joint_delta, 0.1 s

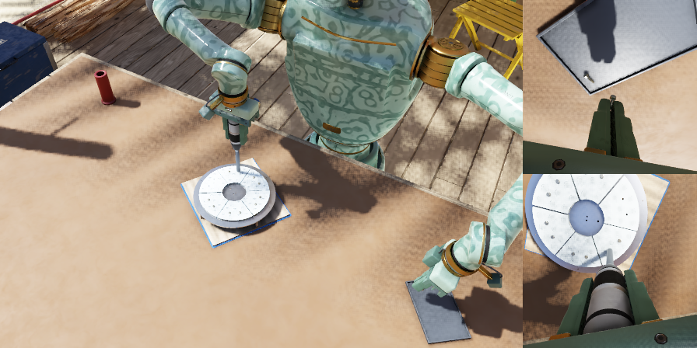R joints 130 38 -107 115 136 -96 102, 464 -143 173, 0 1 -100, 1 -100 -1, 33. L joints 112 65 -112 83 -89 79 74, 556 392 58, 6 -33 -94, 99 -7 9, 2. Torso joints 201. Base. Camera 1157 340 976, -57 -34 -75, -51 86 0

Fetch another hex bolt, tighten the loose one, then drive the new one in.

R495501499502492504500490 L486514519525525479423503
